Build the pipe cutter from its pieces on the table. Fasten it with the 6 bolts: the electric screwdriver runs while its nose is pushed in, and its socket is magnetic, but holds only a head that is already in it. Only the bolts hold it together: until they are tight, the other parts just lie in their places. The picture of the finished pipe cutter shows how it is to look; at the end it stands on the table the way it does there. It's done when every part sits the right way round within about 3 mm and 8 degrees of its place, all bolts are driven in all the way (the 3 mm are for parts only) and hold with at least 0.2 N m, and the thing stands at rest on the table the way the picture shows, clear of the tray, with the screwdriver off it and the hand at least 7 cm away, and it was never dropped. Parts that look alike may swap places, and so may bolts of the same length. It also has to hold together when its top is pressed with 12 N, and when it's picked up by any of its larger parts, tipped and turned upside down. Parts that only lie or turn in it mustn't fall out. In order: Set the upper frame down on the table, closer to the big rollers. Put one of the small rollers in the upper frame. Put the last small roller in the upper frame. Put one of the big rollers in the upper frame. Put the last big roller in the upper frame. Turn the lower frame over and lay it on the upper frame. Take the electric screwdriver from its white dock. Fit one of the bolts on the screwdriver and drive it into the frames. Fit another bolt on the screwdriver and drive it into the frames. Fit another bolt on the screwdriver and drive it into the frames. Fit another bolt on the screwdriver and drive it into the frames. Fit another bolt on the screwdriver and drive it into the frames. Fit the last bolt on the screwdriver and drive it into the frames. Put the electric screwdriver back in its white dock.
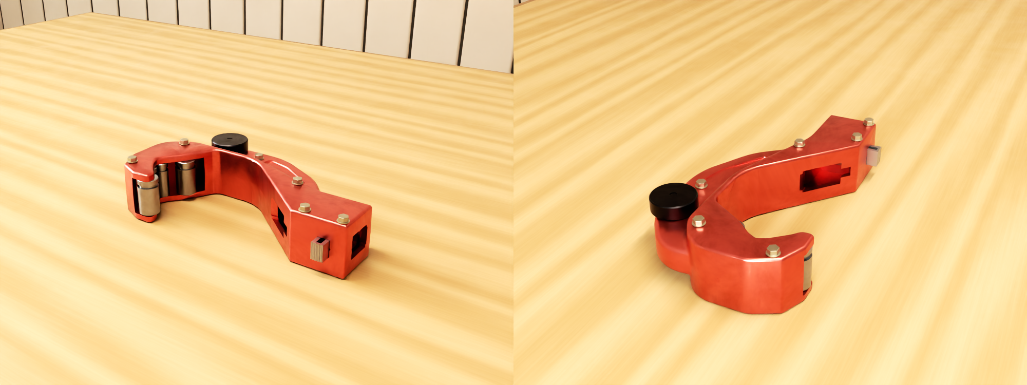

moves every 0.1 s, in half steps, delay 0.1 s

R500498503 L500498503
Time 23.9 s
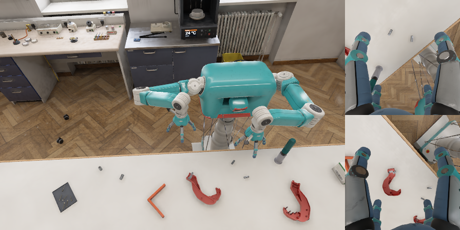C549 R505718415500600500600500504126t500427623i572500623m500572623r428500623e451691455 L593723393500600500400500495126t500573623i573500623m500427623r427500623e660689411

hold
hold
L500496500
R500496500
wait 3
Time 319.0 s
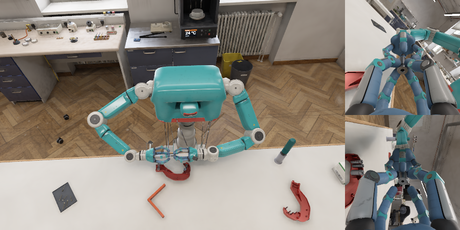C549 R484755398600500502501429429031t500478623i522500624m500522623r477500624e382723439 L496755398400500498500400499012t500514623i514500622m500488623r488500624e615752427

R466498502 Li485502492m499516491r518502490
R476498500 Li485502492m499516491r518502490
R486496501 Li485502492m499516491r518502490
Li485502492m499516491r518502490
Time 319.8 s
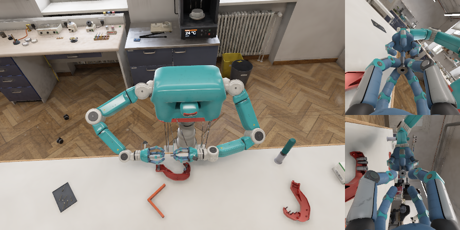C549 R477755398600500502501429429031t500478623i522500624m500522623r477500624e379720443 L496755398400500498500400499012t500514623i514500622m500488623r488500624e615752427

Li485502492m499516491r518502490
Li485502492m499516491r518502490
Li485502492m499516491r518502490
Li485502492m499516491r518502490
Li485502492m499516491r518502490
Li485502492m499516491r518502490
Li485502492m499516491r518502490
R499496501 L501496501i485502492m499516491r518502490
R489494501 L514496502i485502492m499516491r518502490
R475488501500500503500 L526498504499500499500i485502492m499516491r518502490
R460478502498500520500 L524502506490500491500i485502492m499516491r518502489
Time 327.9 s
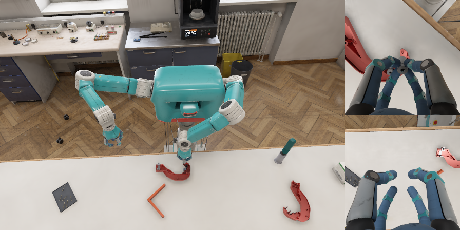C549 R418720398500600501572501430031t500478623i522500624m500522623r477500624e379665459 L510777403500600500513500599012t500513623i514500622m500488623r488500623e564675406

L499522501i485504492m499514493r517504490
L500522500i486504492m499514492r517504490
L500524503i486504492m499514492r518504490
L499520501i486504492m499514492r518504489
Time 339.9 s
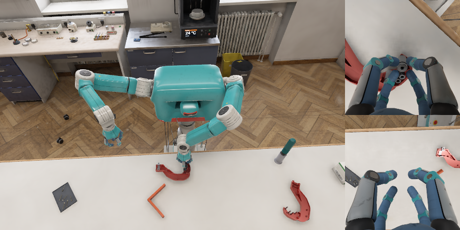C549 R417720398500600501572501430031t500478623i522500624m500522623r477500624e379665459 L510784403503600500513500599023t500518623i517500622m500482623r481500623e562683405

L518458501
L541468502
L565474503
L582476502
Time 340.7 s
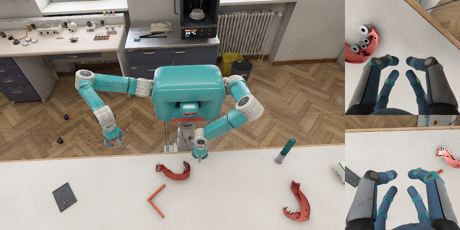C549 R417720398500600501572501430031t500478623i522500624m500522623r477500624e379665459 L535772403503600499513500599023t500518623i518500623m500482623r482500623e582668405

L585480504
L578482503e563476520
L562484503
L545488501
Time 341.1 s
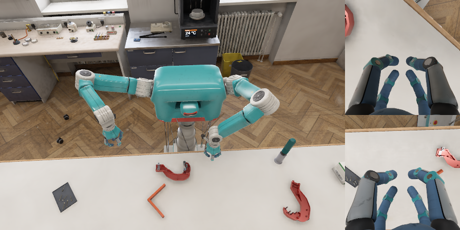C549 R417720398500600501572501430031t500478623i522500624m500522623r477500624e379665459 L553769403503600499513500599023t500518623i518500623m500482623r482500623e598662409

L528492501
hold
L501496501
hold
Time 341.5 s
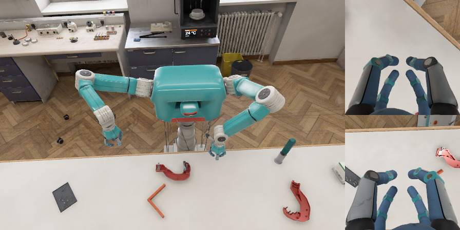C549 R417720398500600501572501430031t500478623i522500624m500522623r477500624e379665459 L558768403503600499513500599023t500518623i518500623m500482623r482500623e604660411

hold
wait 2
B499500498
R496496507 L496496499 B496500490
R487496518499504501500e495500520 L487496496499504499500 B492500478
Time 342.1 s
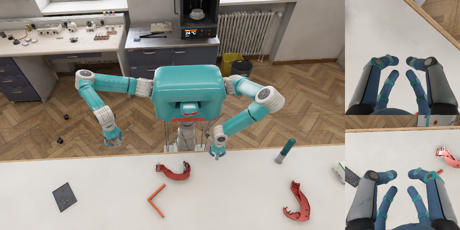C549 R417720399500600501571501430031t500478623i522500624m500522623r477500624e379665459 L557768403503600500513500599023t500518623i518500623m500482623r482500623e604660411

R476496532499508501500e493500537 L476496494499508499500 B488500467
R471496538500510500500e492506544 L470496494500510500500 B483499458
R475488531496508499500e491512546 L467498494500508500500 B479498448
R469494523497508500500 L466498493500508500500 B477497437
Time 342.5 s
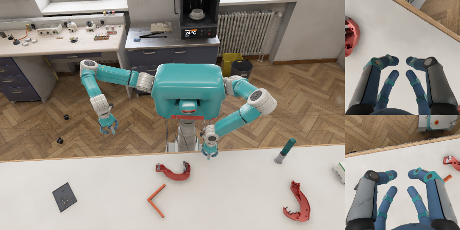C549 R406719422500600501560501420031t500478623i522500624m500522623r477500624e377666483 L545768404503600499529500596023t500518623i518500623m500482623r482500623e595662408

R462504544503508500500 L462496495500510500500 B475496426
R473526565512514490500e491542557 L460498496500510500500 B472495415
R478518563508514497500e506510556 L460496499500510500500 B471494404
R477498555499512504500 L463496502499510501500 B470493397
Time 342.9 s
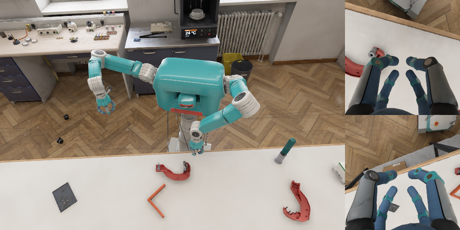C549 R394719460503600501541500409031t500478623i522500624m500522623r477500624e378674524 L525767412503600498550500587023t500518623i518500623m500482623r482500623e577663407

R472490558499512507500e519518563 L470500503500508500500 B470492394
R476480559500512508500 L475494507499506501500 B472491393
R492488533e510514525 L490496508 B474488400
R497496494500498500500 L501498499500498500500 B476486405
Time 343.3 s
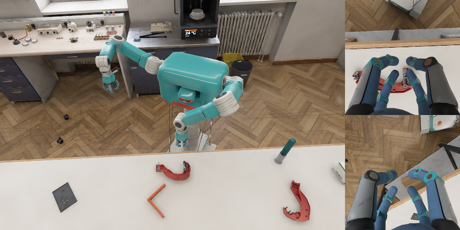C549 R392719510500600501513501401031t500478623i522500624m500522623r477500624e397676576 L505767427502600497572501570023t500518623i518500623m500482623r482500623e556665410

R494498483500496500500 L504500496 B479487408
R501496482500496500500 L511496497500496500500 B483487416
R501496472500494500500 L520496493500494500500 B487484428
R495500461500492500500 L522498490500492500500 B490484439
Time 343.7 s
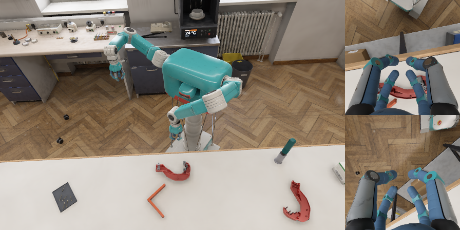C549 R397719537500600500499500400031t500478623i522500624m500522623r477500624e413677604 L497767439502600497581501559023t500518623i518500623m500482623r482500623e543665414

R494500454500490500500 L526500489500490500500 B494483453
R497496446501488501500 L535498486500488500500 B497482470
R493496437500486500500e471468446 L537498483500486500500e525484490 B494481487
R491498435500486500500 L539498484500486500500 B484480495
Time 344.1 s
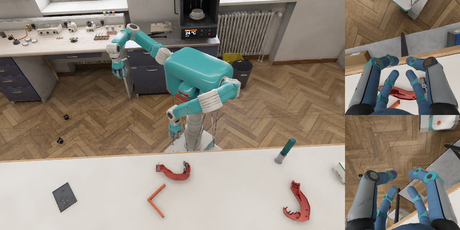C549 R399720540500600501498501400031t500478623i522500624m500522623r477500624e419673610 L498768440502600497581500558023t500518623i518500623m500482623r482500623e538664413

R501492460 L531494496500490500500 B471482486
R509494502 L513492506500498500500 B460484477
R505496521497502500500 L498494509500504500500 B451485476
R504498514 L493498502 B444486476
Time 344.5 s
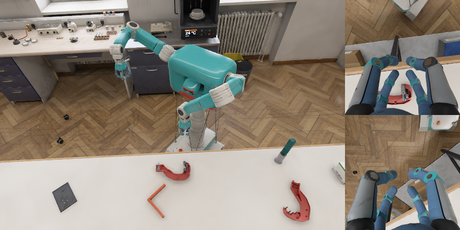C549 R407719541500600501506501400031t500478623i522500624m500522623r477500624e420668608 L513767449502600497576500564023t500518623i518500623m500482623r482500623e552661421

R506498505500502500500 B439488475
R506496503 L503498500 B436489475
R506496503 L504496501 B435490475
R504498498 L504498498 B438491475
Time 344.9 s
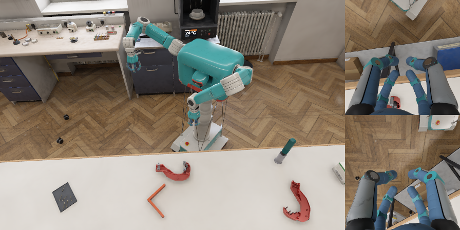C549 R424719562500600501505501400031t500478623i522500624m500522623r477500624e438669629 L530768469502600497577500564023t500518623i518500623m500482623r482500623e568662441

R506498497 L504498496 B443492475
R504498496 L503498494 B450493475
L503496497 B459493475
R501498496 L503496497 B470494475
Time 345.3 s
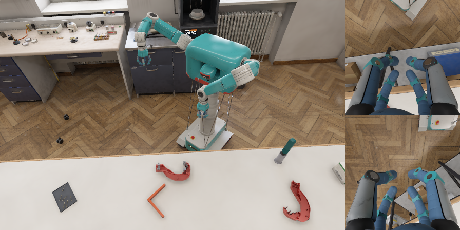C549 R440719579500600501505501400031t500478623i522500624m500522623r477500624e453669647 L545768486502600497577500564023t500518623i518500623m500482623r482500623e585662459

R503498494 L503498494 B482494475
R501498493 B492494478
R499498486500498500500 L508498494500498500500 B498494492
R500498462500494500500 L525498490500494500500 B499494511
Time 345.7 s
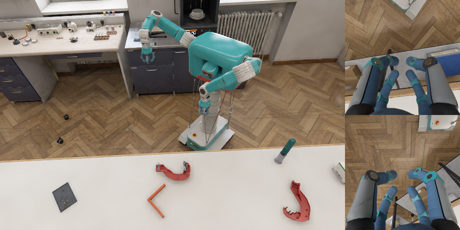C549 R445720586500600500502500400031t500478623i522500624m500522623r477500624e460669657 L547768491502600497579500561023t500518623i518500623m500482623r482500623e588662464

R501496442500488500500 L542498487500488500500 B499493529
R504496433500484500500 L549496488500486500500e529486492 B500494543
R507496436500486500500 L545496489500486500500 B500495553
R509498443500490500500 L538498491500488500500 B500496563
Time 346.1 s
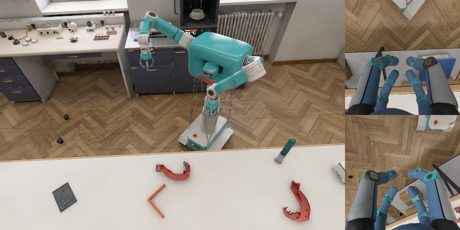C549 R445719563500600501519501402031t500478623i522500624m500522623r477500624e452664639 L563767487502600498568500574023t500518623i518500623m500482623r482500623e600660464

R513496453500490500500 L535498494500490500500 B500498568
R515496465499492501500 L530496497500492500500 B501500571
R516498477499496501500 L524496497 B501503573
R516498479500496500500 L521498498500496500500 B502505578
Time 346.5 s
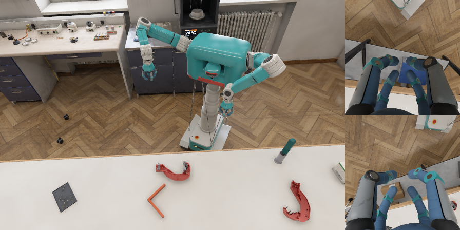C549 R454719529500600501544501410031t500478623i522500624m500522623r477500624e442661604 L588768487503600499545500589023t500518623i518500623m500482623r482500623e627659471

R518496484 L520498499 B502507579
R515496487500498500500 L517498499500498500500 B502509579
R510496498 L511496499 B502512574
R505498507 L506496497500502500500 B501514568
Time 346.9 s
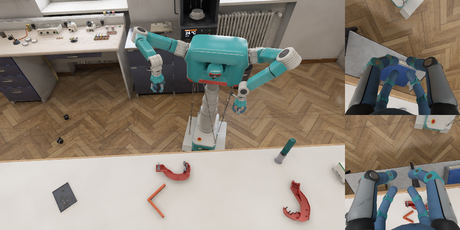C549 R471719498500600501566501425031t500478623i522500624m500522623r477500624e439660567 L611768492503600499521500598023t500518623i518500623m500482623r482500623e652658486

R499498513500504500500 L500498494499504499500 B500517560
R494496519500506500500 L495498493499506499500 B500520553
R490496523500506500500e497488527 L492496490500506500500 B499522544
R486498525500508500500e500474535 L490496488500508500500 B498524534
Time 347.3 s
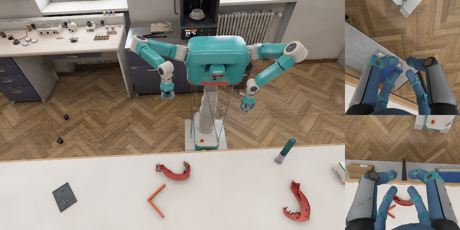C549 R486720481499600501577501436031t500478623i522500624m500522623r477500624e442660540 L625768498504600499505500600023t500518623i518500623m500482623r482500623e668659502

R482496529499508499500e500472535 L485496489500508500500 B497525527
R483494528499508499500e500476533 L487496491500508500500 B496526521
R484496523500506500500e500482527 L488498492500506500500 B497527515
R487498520500506500500e500488521 L490498493500504500500
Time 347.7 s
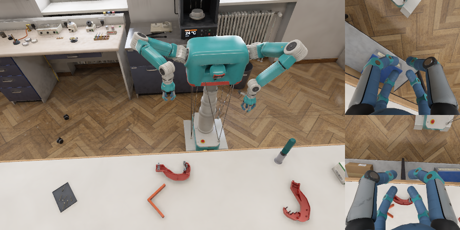C549 R486719482500600500577500436031t500478623i522500624m500522623r477500624e443654539 L626768497503600500506500600023t500518623i518500623m500482623r482500623e670659507

R489498515500506500500e499490518 L490498491500504500500
R485498516e498492520 L488496492500506500500
R491492513 L491496498
R502486504497500500500 L496496499
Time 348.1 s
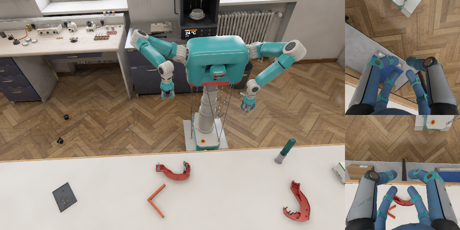C549 R485720484500600500576500435031t500478623i522500624m500522623r477500624e443652541 L624768496503600500508500600023t500518623i518500623m500482623r482500623e669660508

R507486498496500499500
R506488500
R503490503497498500500 L499496501500502500500
R503492503497498500500
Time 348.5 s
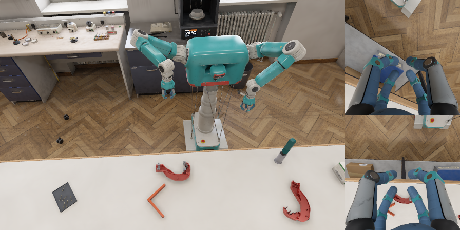C549 R486717484501600498576498435031t500478623i522500624m500522623r477500624e443652542 L624768497503600500508500600023t500518623i518500623m500482623r482500623e669660508

R501498501500500500500 B500500500
hold
R499498501
L500496503 B503500499
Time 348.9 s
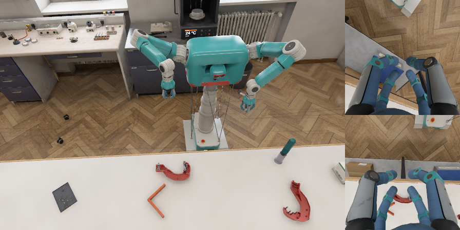C549 R487717484500600498576498435031t500478623i522500624m500522623r477500624e443652542 L624768497503600500508500600023t500518623i518500623m500482623r482500623e669660509

R497496503 B511500499
B522500499
R500500497 L500500494 B532500495
R496500499500502500500e500496508 L495500490 B541499493
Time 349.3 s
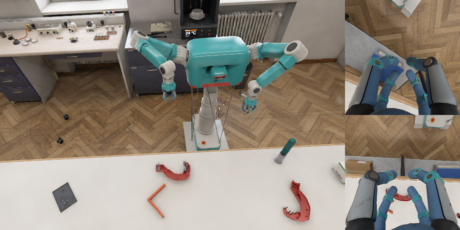C549 R488717477500600498577498436031t500478623i522500624m500522623r477500624e444652536 L626767491503600500507500600023t500518623i518500623m500482623r482500623e670660505

R492498503 L491498495500502500500 B549499493
R494496503500502500500 B556498493
B561498493
L499498499 B565498494
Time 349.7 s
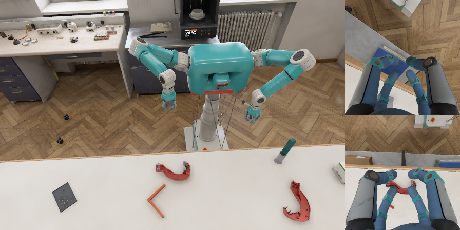C549 R488717455500600498576498435031t500478623i522500624m500522623r477500624e445652517 L626768468503600499508500600023t500518623i518500623m500482623r482500623e671660483

R500496500 B567498496
R501494501500498500500 L502496504 B567498497
R503496500 L503496506500498500500 B564497499
R504498498 B560497500
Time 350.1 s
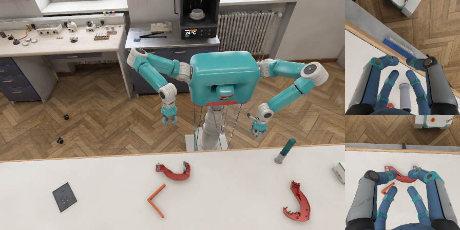C549 R489717427500600498576498435031t500478623i522500624m500522623r477500624e447652489 L627768438503600500509500600023t500518623i518500623m500482623r482500623e672660454

R504496498500498500500 L503496506500498500500 B555497504
R506496497e501502490 L505496507 B547498506
R506498497500498500500 L506498505500498500500 B538498507
R503498503 L505496507 B529498507
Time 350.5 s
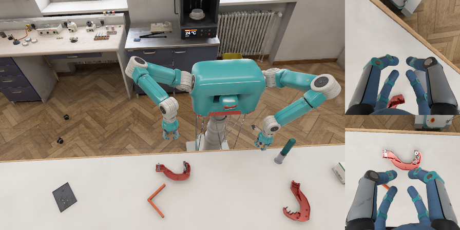C549 R491717404500600499576499435031t500478623i522500624m500522623r477500624e449651465 L629768416503600500508499600023t500518623i518500623m500482623r482500623e674660430

R503496503 B518498507
L502496504
hold
R496494510 L497496503
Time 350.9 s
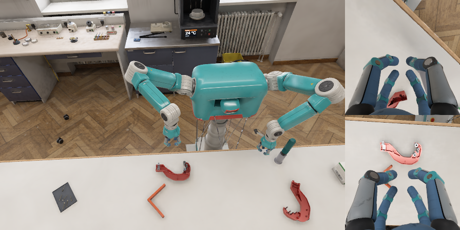C549 R493717396500600499577499436031t500478623i522500624m500522623r477500624e450651455 L630768411503600500507499600023t500518623i518500623m500482623r482500623e675660423

R495498509 L496498496
R496500504500502500500 L496500496500502500500
hold
R499496504
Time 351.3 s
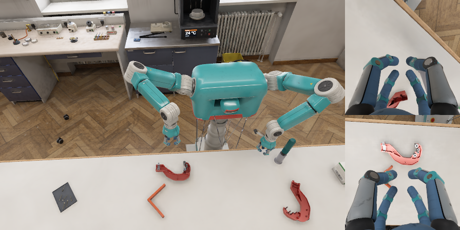C549 R492717397500600498576499435031t500478623i522500624m500522623r477500624e449652455 L630768411503600500507500600023t500518623i518500623m500482623r482500623e675660423

R499496504 L499496501
hold
R499496501
R500498503 B500500500
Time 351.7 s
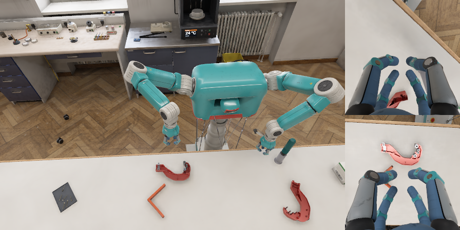C549 R492717397500600498576499435031t500478623i522500624m500522623r477500624e449652456 L630768411503600500508500600023t500518623i518500623m500482623r482500623e675660423

hold
hold
R500496500
hold
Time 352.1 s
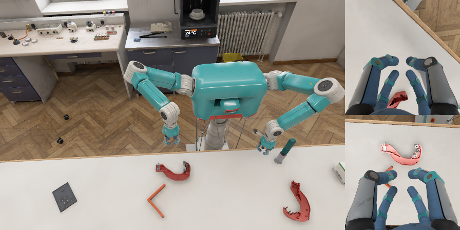C549 R492718398500600498576499435031t500478623i522500624m500522623r477500624e448652456 L630768411503600500508500600023t500518623i518500623m500482623r482500623e675660423

hold
hold
hold
hold
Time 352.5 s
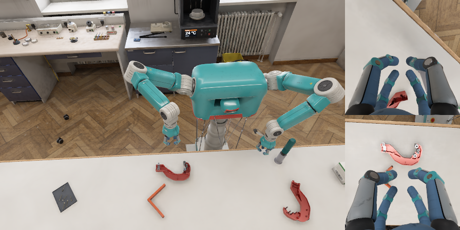C549 R492717397500600498576499435031t500478623i522500624m500522623r477500624e449652456 L630768411503600500508500600023t500518623i518500623m500482623r482500623e675660423

hold
hold
hold
hold
